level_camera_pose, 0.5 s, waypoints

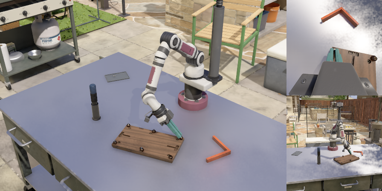R 140 1064 1363, 59 79 -17, -28 0 -96, 6. Camera 1114, -2 52 85, 100 3 0
R535766591559579483472500404006

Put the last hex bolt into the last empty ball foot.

R535766591559579483472500404023
